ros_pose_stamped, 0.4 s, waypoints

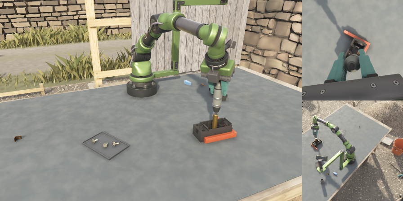R 517 101 189, -24 37 -90, 82 57 1, 31. Camera 1104 -386 493, -84 33 -43, 37 93 -1
pose: {position: {x: 0.5166, y: 0.1008, z: 0.1892}, orientation: {x: -0.451, y: -0.863, z: -0.112, w: 0.198}}
gripper: {position: 0.0305}

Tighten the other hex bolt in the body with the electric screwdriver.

pose: {position: {x: 0.5159, y: 0.0983, z: 0.1941}, orientation: {x: -0.452, y: -0.863, z: -0.109, w: 0.198}}
gripper: {position: 0.0004}
